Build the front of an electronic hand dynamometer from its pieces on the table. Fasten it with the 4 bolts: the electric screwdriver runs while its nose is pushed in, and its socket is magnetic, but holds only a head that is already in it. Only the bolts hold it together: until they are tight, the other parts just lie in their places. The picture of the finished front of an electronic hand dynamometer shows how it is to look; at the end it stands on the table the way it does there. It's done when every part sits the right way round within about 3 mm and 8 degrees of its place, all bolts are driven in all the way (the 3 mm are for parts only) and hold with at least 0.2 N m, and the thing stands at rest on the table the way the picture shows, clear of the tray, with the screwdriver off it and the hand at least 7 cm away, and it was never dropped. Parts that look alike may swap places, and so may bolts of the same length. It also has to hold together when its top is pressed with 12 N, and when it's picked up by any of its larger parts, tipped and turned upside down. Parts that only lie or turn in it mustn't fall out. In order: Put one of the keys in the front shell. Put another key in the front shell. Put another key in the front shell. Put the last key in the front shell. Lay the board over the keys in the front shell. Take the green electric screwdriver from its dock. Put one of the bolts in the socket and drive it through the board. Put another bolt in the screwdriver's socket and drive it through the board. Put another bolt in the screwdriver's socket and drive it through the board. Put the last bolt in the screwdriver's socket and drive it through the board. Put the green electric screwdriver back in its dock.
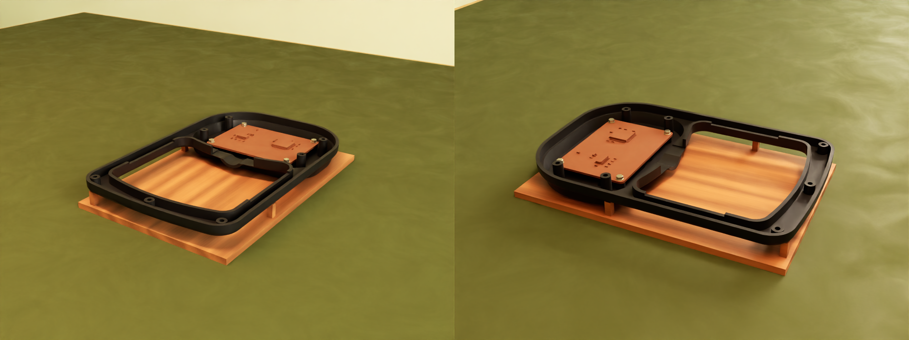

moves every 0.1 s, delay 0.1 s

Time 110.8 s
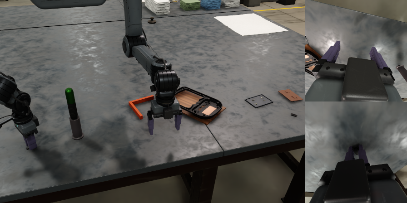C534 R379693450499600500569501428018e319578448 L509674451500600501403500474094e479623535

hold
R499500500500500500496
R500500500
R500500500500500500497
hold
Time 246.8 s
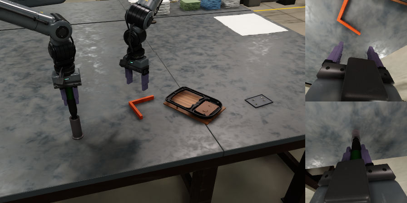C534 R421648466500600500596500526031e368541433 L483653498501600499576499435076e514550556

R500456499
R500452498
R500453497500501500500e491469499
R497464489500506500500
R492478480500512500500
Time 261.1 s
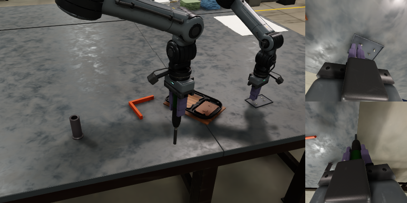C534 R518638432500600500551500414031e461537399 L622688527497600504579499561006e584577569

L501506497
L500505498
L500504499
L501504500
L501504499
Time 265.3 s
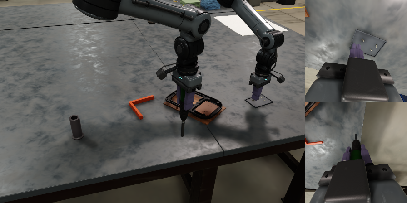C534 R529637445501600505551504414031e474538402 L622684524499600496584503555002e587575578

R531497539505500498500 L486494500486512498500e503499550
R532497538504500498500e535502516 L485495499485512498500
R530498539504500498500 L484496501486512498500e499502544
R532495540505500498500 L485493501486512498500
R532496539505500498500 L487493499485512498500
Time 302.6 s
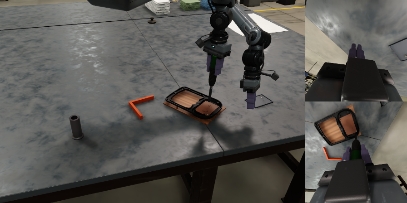C534 R560635495500600500564500423031e523535440 L607678494506596473549520585006e582583579

L511510533507483505500
L511510533507484505500
L512510533507484505500
L511509532506484505500
L510508532506484506500
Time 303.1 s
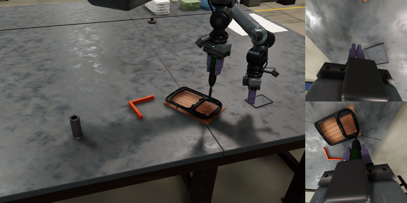C534 R560635495500600500564500423031e523535440 L614683513503599488518512598006e582584582

L510509532507484506500
L509509530507484505500
L507506524505487504500
L504504518504491503500
L503502509502495501500
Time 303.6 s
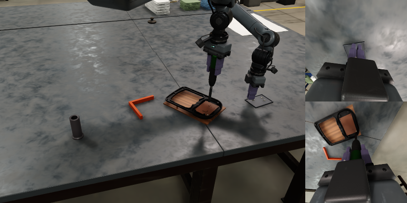C534 R560635495500600500564500423031e523535440 L618687528496600498490501599006e582584581

L501501502
hold
hold
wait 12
L501503500
L503507501
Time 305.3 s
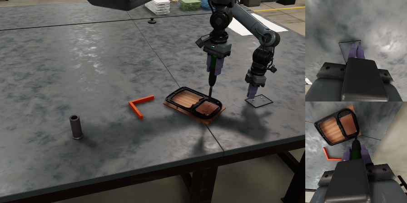C534 R560635495500600500564500423031e523535440 L619688529496600499487500599006e582584580

L502507500
L501505500
L500504500
L500504500
L502503500
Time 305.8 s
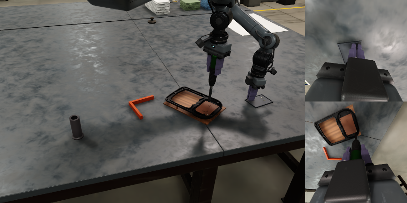C534 R560635495500600500564500423031e523535440 L619691530496600499487500599006e581585578

L504502500
L506501501
L506500501
L506500500
L505501500
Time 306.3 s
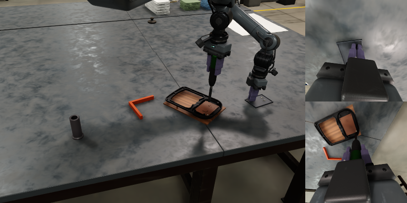C534 R560635495500600500564500423031e523535440 L622692530496600499487500599006e580584574

L503502500
L502502500
L501502500501500500497
L500502500
L500501500500500500500
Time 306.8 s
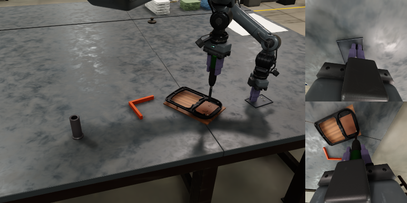C534 R560635495500600500564500423031e523535440 L623693530496600500487499599006e580584571

L500500500500500500514
L500500500500500500494
hold
hold
hold
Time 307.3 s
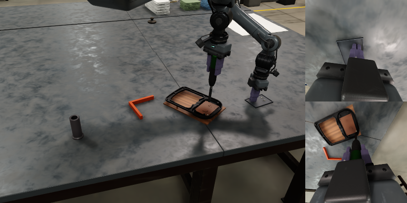C534 R560635495499600500564500423031e523535440 L623693530496600500487499599010e580584571

hold
hold
hold
hold
hold
hold
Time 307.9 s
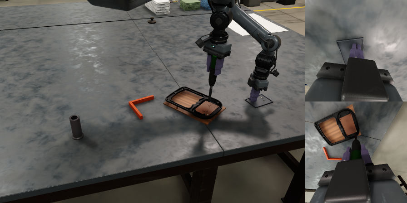C534 R560635495500600500564500423031e523535440 L623693530496600500487499599002e580584571

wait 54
R502500501502500500500 L500495500
R506501502504500499500 L500486500
R511502504508500497500 L500481500499502499500
R517503507513500495500 L498480500497507498500
R520504508516500495500 L494485500496511497500
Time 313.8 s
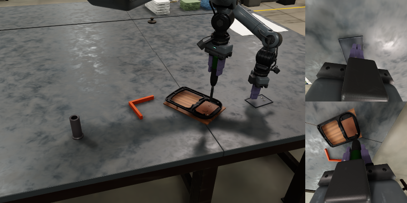C534 R564636497503600509564505423031e520538436 L623687530497600499490501599002e583583581

R521504508517500495500 L492492499495514496500
R522503509517500494500 L492497499494516495500
R522502509517501494500 L491499499494517495500
R522503509517500494500 L491499499494517496500
R521503508517500494500e490519492 L491498499493516496500
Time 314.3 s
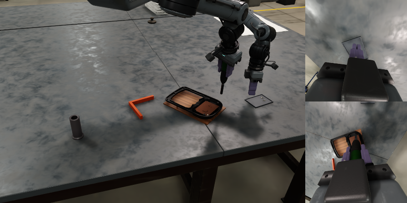C534 R576638501513591540565522428031e514549428 L618684530504599489519510598002e583582596

R517505508513500495500 L492498500493516495500
R510508508507500497500 L492499500494517494500
R504508507503500499500 L491498499494517495500
L491498499493516495500
L491498499493516495500
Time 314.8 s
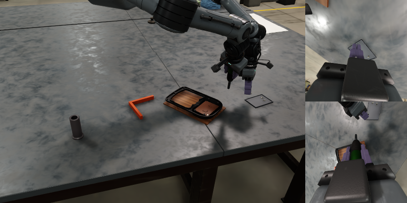C534 R582642505518582554567530432031e512555428 L614682529507597475550518585002e582581608

R500499500 L491498499494517495500
L491497499494517495500
L490497499493517495500
L489498500494516495500
L490498500494516495500
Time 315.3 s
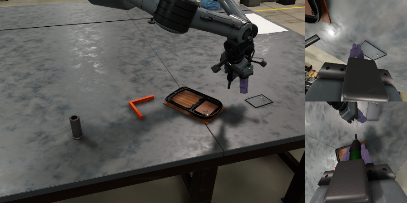C534 R582642505518582554567529432031e512555428 L608681529506592462576521562002e580579616

L490498498493517495500
L491498499494517495500
L490498499494516495500
L491497500494516495500
L490497500494517495500
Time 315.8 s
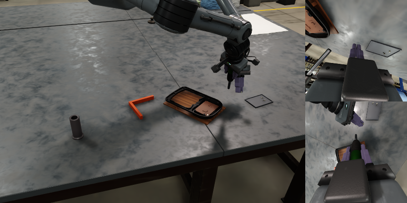C534 R582642505518582554567529432031e512555428 L603680528500587450593518532002e579577622

L490497499493517495500
L490497500493516495500
L489498500494516496500
L489498500494516495500
L490497499494517495500
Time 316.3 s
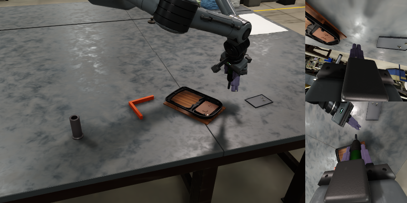C534 R582642505518582554567529432031e512555428 L597679528491581442599511499002e579576624

L489498500494517495500
L490498500494516495500
L490499501495513496500
L493499501496510497500
L497499500498506498500
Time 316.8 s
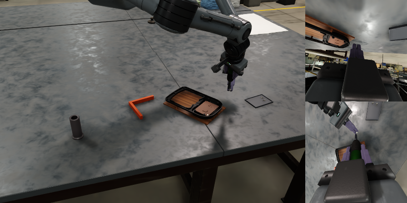C534 R582642505518582554567529432031e512555428 L591678529480575438596501471002e579575624

hold
hold
L500500500
hold
L500500500
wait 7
R500500500
R501502503
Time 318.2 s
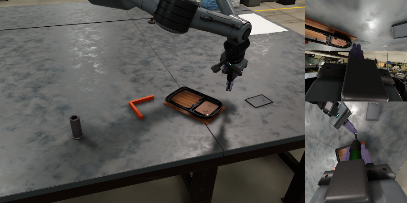C534 R582642505518582554567529432031e512555428 L591678529479575437594499467002e579575624

R501503505
R501503505
R501503503 L500499500
R501502502
R501501502
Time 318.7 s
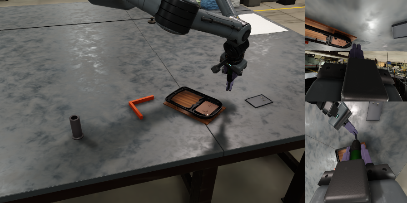C534 R583644507518582554567529432031e514556430 L591677529479575437594499467002e579575624

hold
R500500501
R500501500
R500501499
R500501498
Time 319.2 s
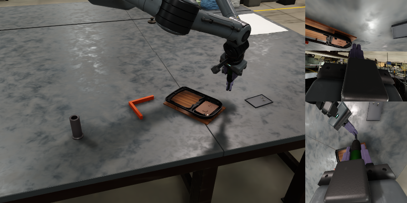C534 R583645508518582554567529432031e514557430 L591678529479575438594499467002e579575624

R500502498
hold
hold
R500500500
hold
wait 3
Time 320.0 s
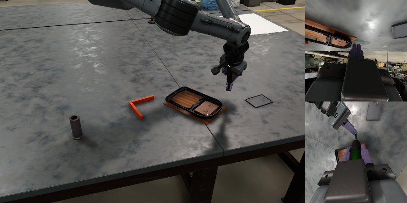C534 R583645507519582554567529432031e513557430 L591678529479575438594499467002e579575624

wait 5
R500500501
R501499502
R502499503
R502498503
hold
R501499502
R502499502
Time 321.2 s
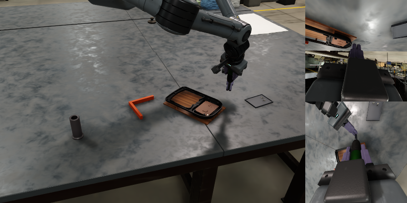C534 R583644507518583553567529432031e514557431 L591678529479575438594499467002e579575624

R502499503501500499500
R501499502
hold
hold
hold
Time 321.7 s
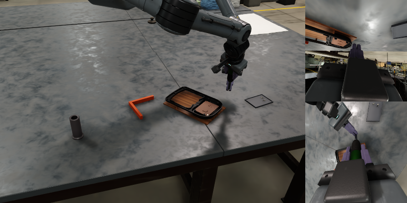C534 R583644508519582554567529432031e514557431 L591678529479575438594499467002e579575624

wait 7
R500500500
R500501500
R499501500
R499501499
R499502499
R499502499
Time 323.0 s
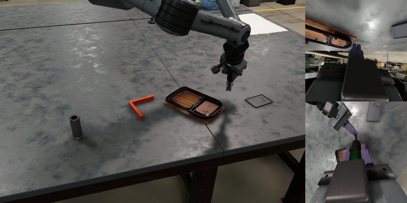C534 R583644507519582554567529432031e513557430 L591678529479575438594499467002e579575624

R499502499
hold
hold
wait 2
R499501500
hold
